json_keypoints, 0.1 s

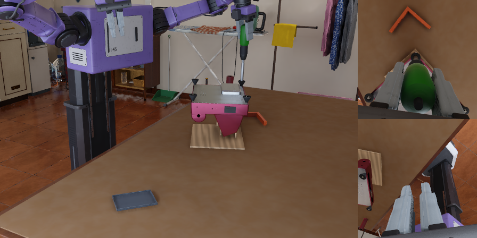R 428 -295 450, -14 26 -95, -55 -83 -15, 14. L 490 317 388, 4 22 -98, 96 -27 -2, 38. Base. Camera 1325 -1069 587, -61 72 -33, 76 65 1
{"right": {"points": [445.5, -326.6, 564.4, 437.6, -281.2, 452.3, 419.3, -308.9, 447.4]}, "left": {"points": [486.0, 290.6, 505.4, 518.4, 308.9, 387.7, 462.4, 324.7, 389.1]}, "base": [0.0, 0.0, 0.000]}

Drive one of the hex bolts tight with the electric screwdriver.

{"right": {"points": [444.8, -327.0, 564.6, 436.9, -281.5, 452.5, 418.7, -309.2, 447.6]}, "left": {"points": [485.3, 289.9, 498.3, 513.0, 309.5, 380.7, 466.6, 322.7, 381.9]}, "base": [-0.1, 0.0, 0.000]}
